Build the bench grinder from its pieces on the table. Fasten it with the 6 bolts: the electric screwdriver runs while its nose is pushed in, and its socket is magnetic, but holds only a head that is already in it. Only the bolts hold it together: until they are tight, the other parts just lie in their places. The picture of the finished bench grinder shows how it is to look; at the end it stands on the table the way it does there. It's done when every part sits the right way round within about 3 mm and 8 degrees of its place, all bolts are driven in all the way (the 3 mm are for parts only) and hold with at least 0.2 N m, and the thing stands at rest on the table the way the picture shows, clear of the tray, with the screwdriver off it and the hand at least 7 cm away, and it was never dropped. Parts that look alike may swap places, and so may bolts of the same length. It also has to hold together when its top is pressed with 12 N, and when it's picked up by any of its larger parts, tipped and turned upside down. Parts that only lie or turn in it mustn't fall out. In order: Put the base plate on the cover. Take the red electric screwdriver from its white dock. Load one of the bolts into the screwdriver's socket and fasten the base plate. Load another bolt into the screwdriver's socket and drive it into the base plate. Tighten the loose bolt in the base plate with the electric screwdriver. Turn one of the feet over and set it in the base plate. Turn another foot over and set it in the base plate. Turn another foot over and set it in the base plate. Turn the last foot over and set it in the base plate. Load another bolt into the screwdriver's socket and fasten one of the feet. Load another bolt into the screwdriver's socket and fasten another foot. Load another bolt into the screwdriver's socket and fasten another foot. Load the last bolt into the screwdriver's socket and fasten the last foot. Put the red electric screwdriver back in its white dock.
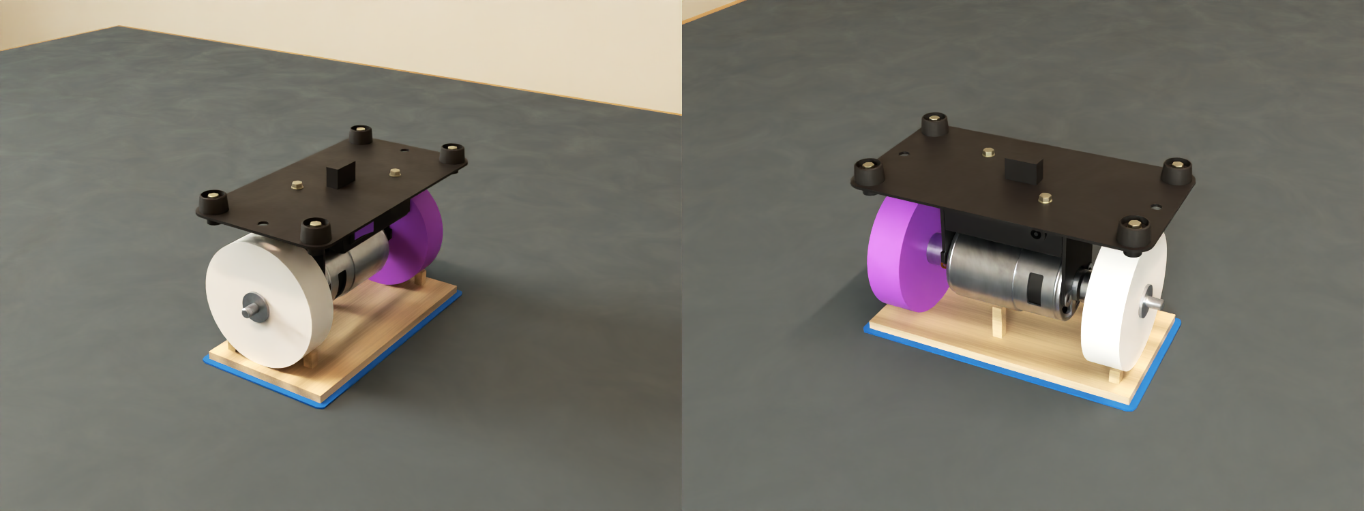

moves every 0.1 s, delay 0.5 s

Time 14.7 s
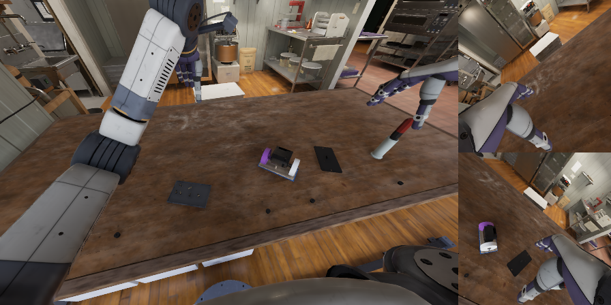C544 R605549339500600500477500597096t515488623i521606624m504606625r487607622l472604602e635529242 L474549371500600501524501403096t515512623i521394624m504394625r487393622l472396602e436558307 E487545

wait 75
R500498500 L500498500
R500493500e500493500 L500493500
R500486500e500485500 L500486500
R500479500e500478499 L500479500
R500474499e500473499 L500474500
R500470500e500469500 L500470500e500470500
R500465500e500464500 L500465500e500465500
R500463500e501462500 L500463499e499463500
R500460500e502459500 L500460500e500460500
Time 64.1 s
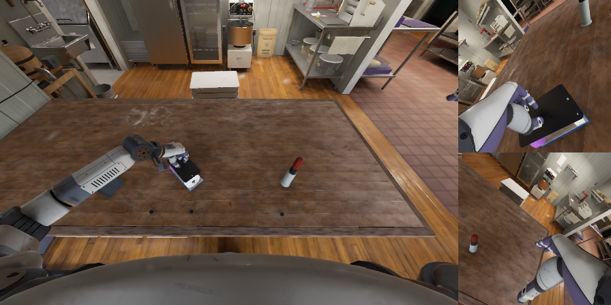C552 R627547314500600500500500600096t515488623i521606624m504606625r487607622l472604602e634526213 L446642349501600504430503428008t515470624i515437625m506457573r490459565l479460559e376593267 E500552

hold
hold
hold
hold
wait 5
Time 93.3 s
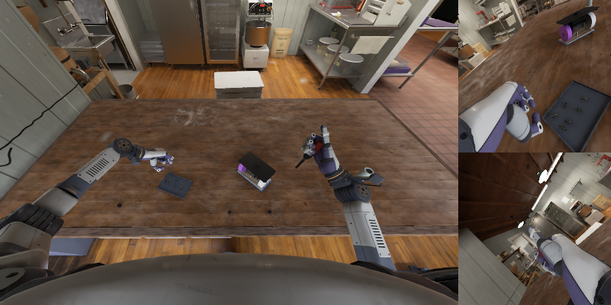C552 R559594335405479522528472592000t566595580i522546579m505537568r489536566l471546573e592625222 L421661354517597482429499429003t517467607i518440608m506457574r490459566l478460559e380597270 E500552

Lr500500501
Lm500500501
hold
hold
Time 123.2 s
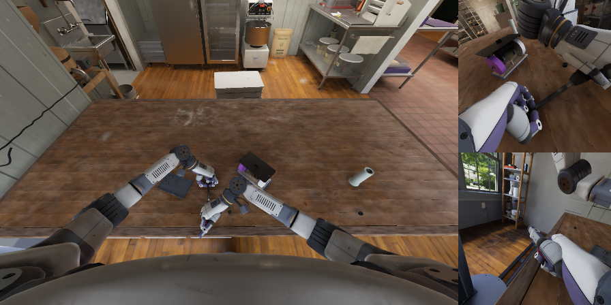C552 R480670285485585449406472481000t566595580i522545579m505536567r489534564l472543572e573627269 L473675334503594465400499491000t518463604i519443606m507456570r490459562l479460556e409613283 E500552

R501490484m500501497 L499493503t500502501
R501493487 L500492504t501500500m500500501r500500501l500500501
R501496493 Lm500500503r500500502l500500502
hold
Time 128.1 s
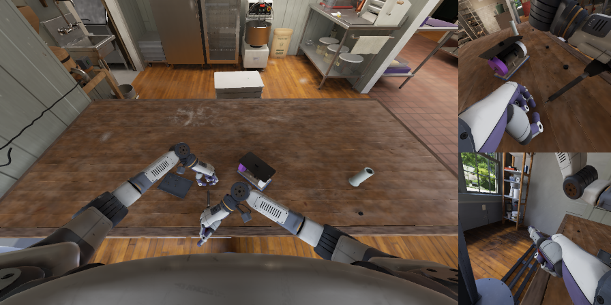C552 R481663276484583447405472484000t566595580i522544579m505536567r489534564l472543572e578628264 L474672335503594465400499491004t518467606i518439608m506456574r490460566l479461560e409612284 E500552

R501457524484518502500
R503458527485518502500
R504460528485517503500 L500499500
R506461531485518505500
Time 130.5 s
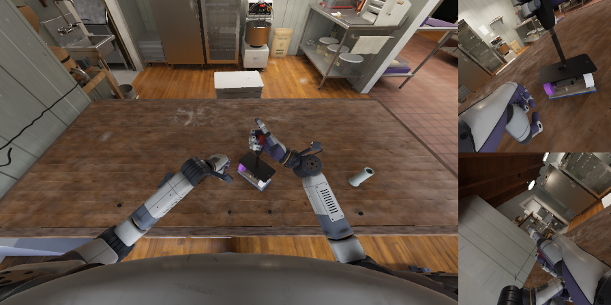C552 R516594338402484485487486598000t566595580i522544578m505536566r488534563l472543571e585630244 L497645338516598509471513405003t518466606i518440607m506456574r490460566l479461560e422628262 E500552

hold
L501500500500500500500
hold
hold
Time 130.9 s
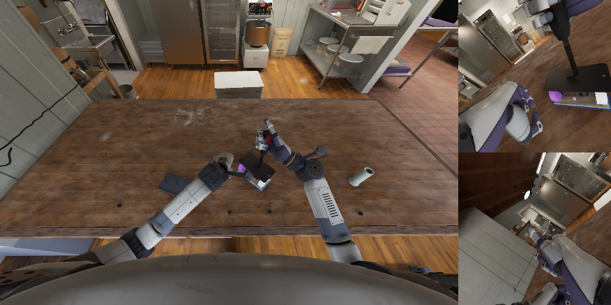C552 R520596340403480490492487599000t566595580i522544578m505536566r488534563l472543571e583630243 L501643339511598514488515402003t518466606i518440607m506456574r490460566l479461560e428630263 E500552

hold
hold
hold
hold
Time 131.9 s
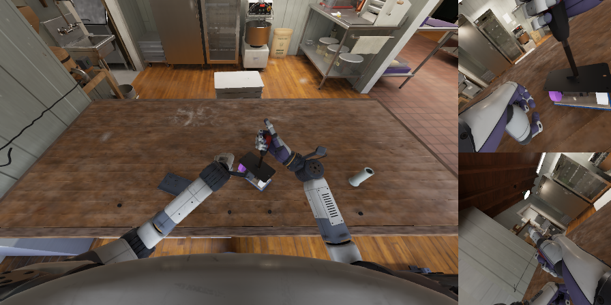C552 R520596340403480489492487599000t566595580i522544578m505536566r488534563l472543571e583630243 L501643339510599514488515402003t518466606i518440607m506456574r490460566l479461560e429630263 E500552

hold
hold
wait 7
Rr500501497
hold
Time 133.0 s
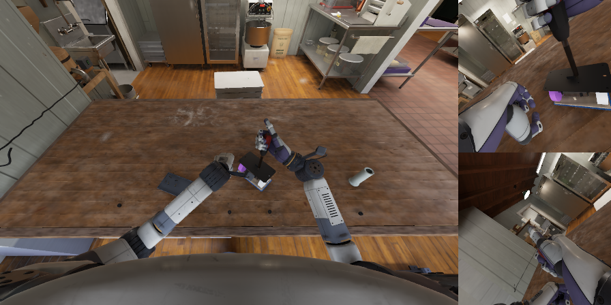C552 R520596340403480489492487599000t566595580i522544578m505536566r488534563l472543571e583630243 L501643339510599514488515402003t518466606i518440607m506456574r490460566l479461560e429630263 E500552

hold
Ri500499497
R500500499 L501500502500502500500
R500502499 L502499506500506500500
R501504498501500500500m500501497 L504499514500513500500
R501506497 L507498521500521500500
R501506497501501501500 L509497527500526500500
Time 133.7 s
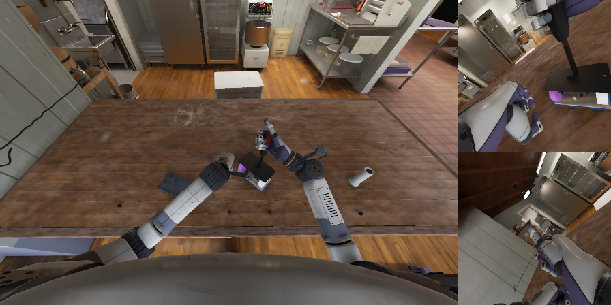C552 R519596340403480489492487599000t566595580i522544578m505536566r489534563l472543571e583630243 L501643339510599514488515402003t518466606i518440607m506456574r490460566l479461560e429630263 E500552

R500504498 L510497531500529500500
R500502499501500500500 L510497532500530499500
L511498532500531499500
L512500531500530499500
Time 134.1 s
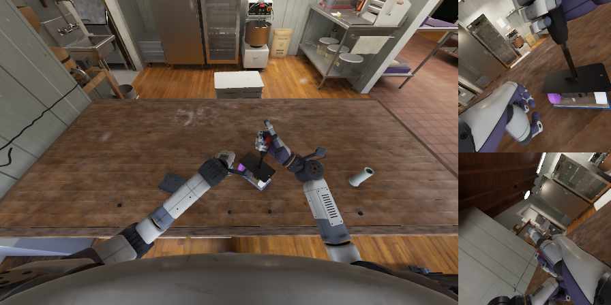C552 R520597339403480489492486599000t566595580i522544578m505536566r489533563l472543571e583630242 L502643342511599512477515404003t518466606i518440607m506456574r490460566l479461560e428628266 E500552

L512502529500529500500
L509503524500524499500
L507502517500517499500
L504502509500509499500
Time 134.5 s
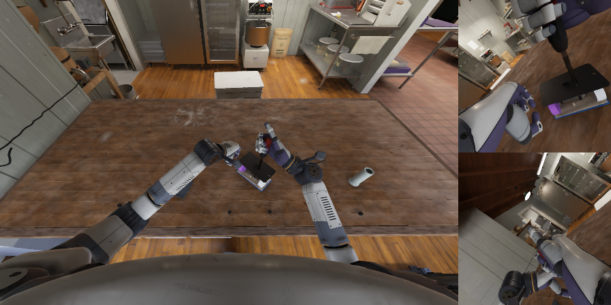C552 R520599338403479490493486599000t566595580i522544578m505536566r489533563l472543571e581631240 L506642353514599507443514419003t518466606i518440607m506456574r490460566l479461560e423621280 E500552

hold
hold
hold
hold
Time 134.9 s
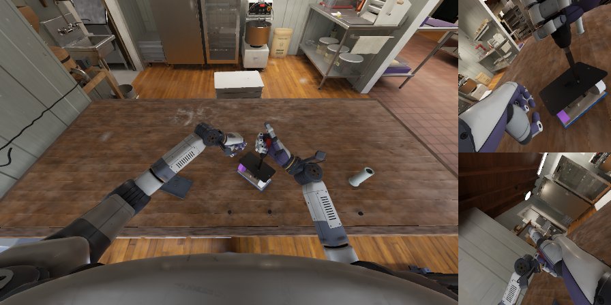C552 R520599338403479489492486599000t566595580i522544578m505536566r489533563l472543571e581631240 L510643364515599501417513445003t518466606i518440607m506456574r490460566l479461560e424609295 E500552

hold
hold
hold
hold
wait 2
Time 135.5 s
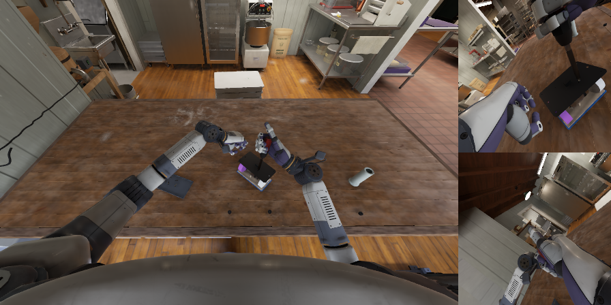C552 R520599338403479489492485599000t566595580i522544578m505536566r489533563l472543571e581631241 L511643365516599500416514448003t518466606i518440607m506456574r490460566l479461560e425609296 E500552

hold
hold
hold
hold
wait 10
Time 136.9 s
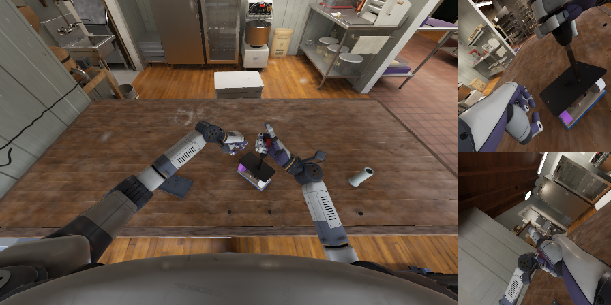C552 R520599338403479489492485599000t566595580i522544578m505536566r489533563l472543571e581631241 L511643365516599500416514448003t518466606i518440607m506456574r490460566l479461560e425609296 E500552

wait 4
R500501501
R500502502
R500503502
R500502501
R500502500
R500502499
R500503499
R500500500
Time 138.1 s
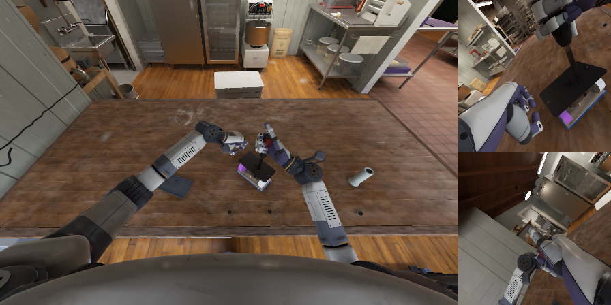C552 R520599339403479489492486599000t566595580i522544578m505536566r489533563l472543571e581631241 L511643365516599500416514448003t518466606i518440607m506456574r490460566l479461560e425609296 E500552

hold
hold
hold
hold
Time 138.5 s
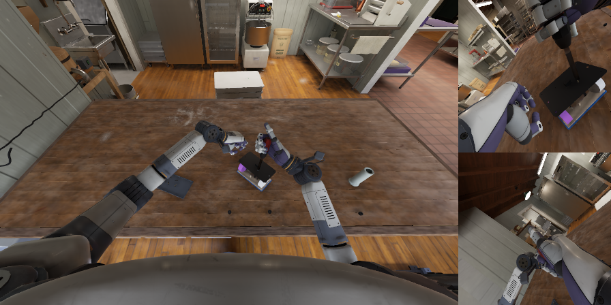C552 R520600339403479489492485599000t566595580i522544578m506536566r489533563l472543571e580631241 L511643365516599500416514448003t518466606i518440607m506456574r490460566l479461560e425609296 E500552

hold
hold
hold
hold
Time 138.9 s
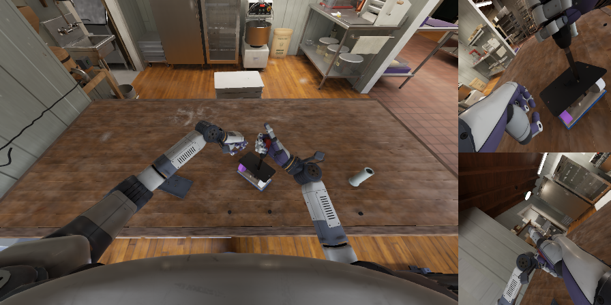C552 R520600339403479489492485599000t566595580i522543578m506536566r489533563l472543571e580631241 L511643365516599500416514448003t518466606i518440607m506456574r490460566l479461560e425609296 E500552

hold
R499500500
R498500499
hold
R498500499
hold
hold
R499500500
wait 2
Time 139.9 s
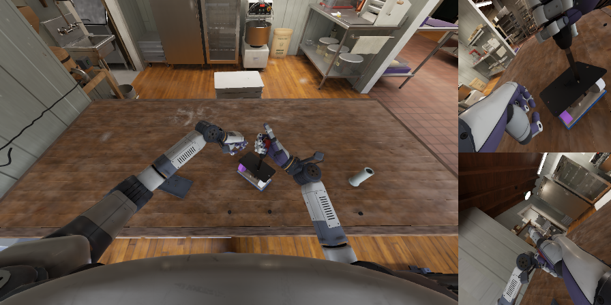C552 R519600339403479489492485599000t566595580i522543578m506536566r489533563l472543571e580631241 L511643365516599500416514448003t518466606i518440607m506456574r490460566l479461560e425609296 E500552

R500500499m500501497l500500499
hold
hold
Ri500500497
Re490503499
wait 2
R500500500500500500500
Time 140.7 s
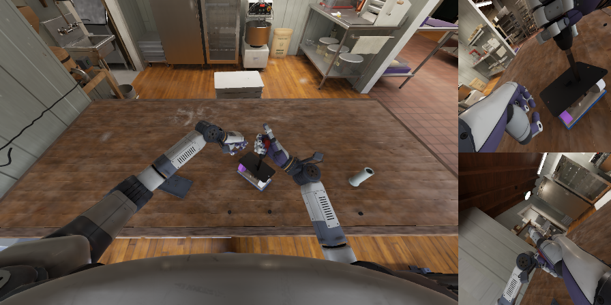C552 R519600339403479489492485599000t566595580i522543578m506536566r489533563l472543571e580631240 L511643365516599500416514448003t518466606i518440607m506456574r490460566l479461560e425609296 E500552

R501501500
hold
R501501500
R501501501
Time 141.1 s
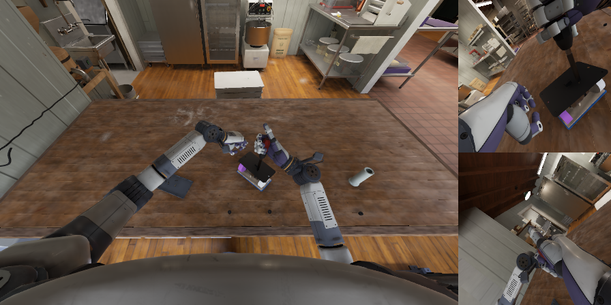C552 R519600339403479489492485599000t566595580i522543578m506536565r489533563l472543571e577632240 L511643365516599500416514448003t518466606i518440607m506456574r490460566l479461560e425609296 E500552

R502501501
hold
R501501500
hold
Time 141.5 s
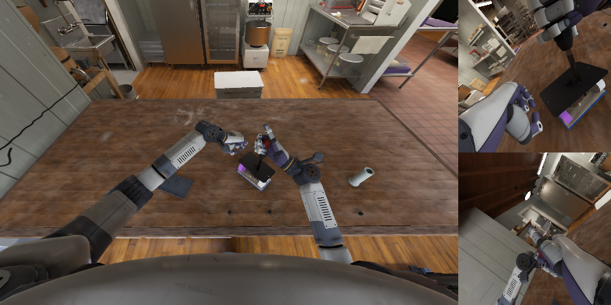C552 R519601339403478489492485599000t566595580i522543578m506536565r489533563l472543571e577632240 L511643365516599500416514448003t518466606i518440607m506456574r490460566l479461560e425609296 E500552

hold
hold
hold
hold
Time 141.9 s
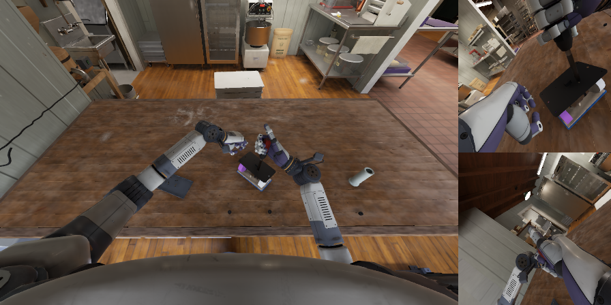C552 R520601339403478489493485599000t566595580i522544578m506536565r489533563l472543571e577632240 L511643365516599500416514448003t518466606i518440607m506456574r490460566l479461560e425609296 E500552

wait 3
R500500500
R500501500
R500502500
hold
R499502500
hold
R499501500
hold
hold
R500501500500500500500
hold
hold
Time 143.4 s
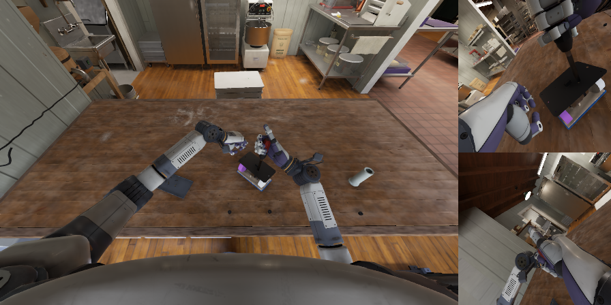C552 R520601339403479489492485599000t566595580i522544578m506536566r489533563l472543571e577632240 L511643365516599500416514448003t518466606i518440607m506456574r490460566l479461560e425609296 E500552

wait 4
R502501500
R503501501
R504501501
hold
R503501500
hold
hold
hold
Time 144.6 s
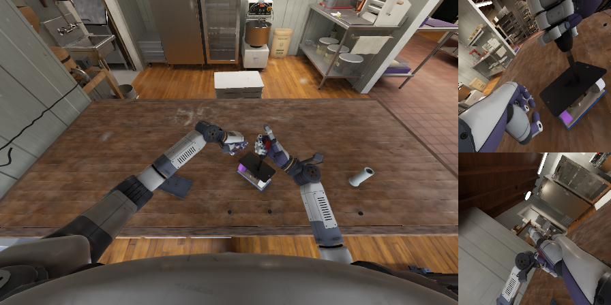C552 R520602339403479489492485599000t566595580i522544578m506536566r489533563l472543571e577632240 L511643365516599500416514448003t518466606i518440607m506456574r490460566l479461560e425609296 E500552

hold
hold
hold
hold
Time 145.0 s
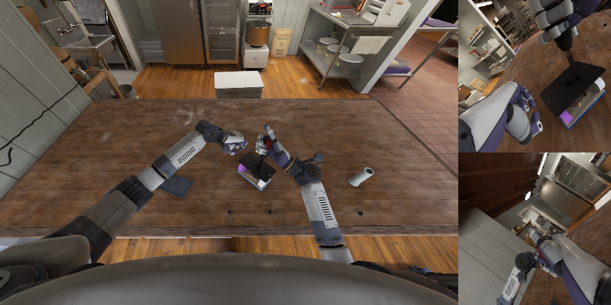C552 R521601339403479489492485599000t566595580i522544578m506536566r489533563l472543571e577632240 L511643365516599500416514448003t518466606i518440607m506456574r490460566l479461560e425609296 E500552

hold
hold
Re489503499
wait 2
Rt498501500
R500500500
R499500500
R498500499
R497501499
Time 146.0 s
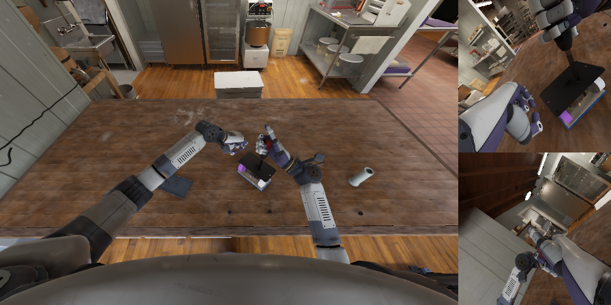C552 R521601339403479489492485599000t567595580i522544578m506536566r489533563l472543571e574633240 L511643365516599500416514448003t518466606i518440607m506456574r490460566l479461560e425609296 E500552

R497501499
R497500499r500501497
Rm500501497
hold
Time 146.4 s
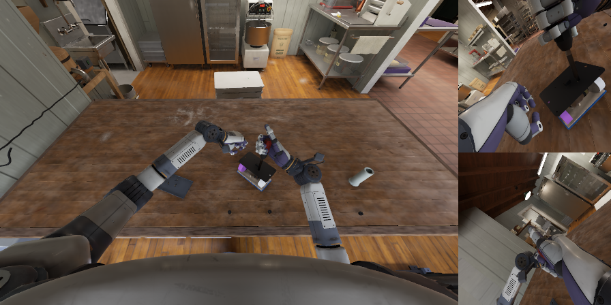C552 R520601339403479489492485599000t566595580i522544578m506536565r489533563l472543571e574633240 L511643365516599500416514448003t518466606i518440607m506456574r490460566l479461560e425609296 E500552

R499501500l500500499
hold
hold
hold
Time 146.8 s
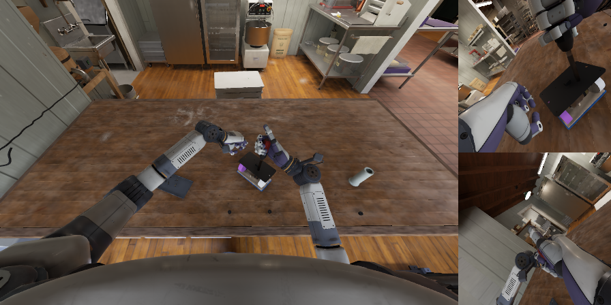C552 R519601339403480489492485599000t566595580i522543578m506535565r489533562l472543571e574633240 L511643365516599500416514448003t518466606i518440607m506456574r490460566l479461560e425609296 E500552

Rm500501497
hold
hold
Re494501498
hold
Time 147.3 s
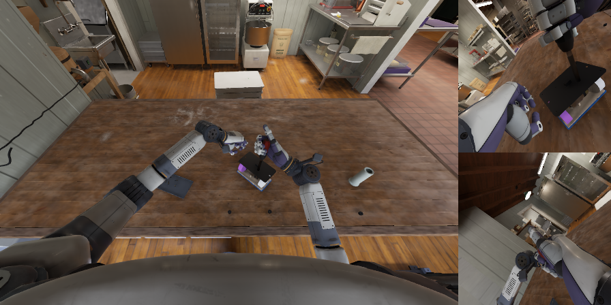C552 R519601339403479489492485599000t566595580i522543578m506535565r489533562l472542571e574633240 L511643365516599500416514448003t518466606i518440607m506456574r490460566l479461560e425609296 E500552

hold
R501501500r500501497
hold
R502500501
R502500502
R502501502
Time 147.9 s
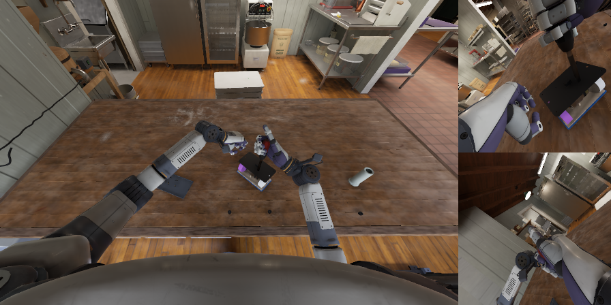C552 R519602338403479489492485599000t566595580i522543578m506535565r489533562l472543571e572633240 L511643365516599500416514448003t518466606i518440607m506456574r490460566l479461560e425609296 E500552

R502501502
R502501502
R502500502
hold
R501501502
R501501501
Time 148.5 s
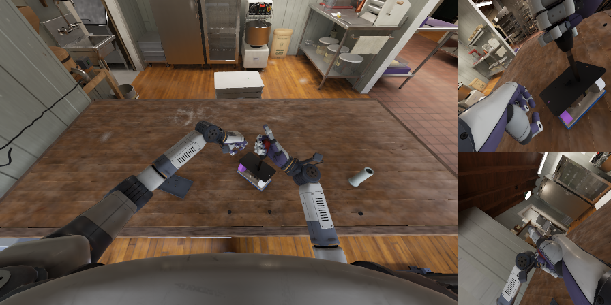C552 R520602339403479489492485599000t566595580i522543578m506535565r489533562l472542571e573633240 L511643365516599500416514448003t518466606i518440607m506456574r490460566l479461560e425609296 E500552

R501500501
hold
hold
Rm499501497r500501497
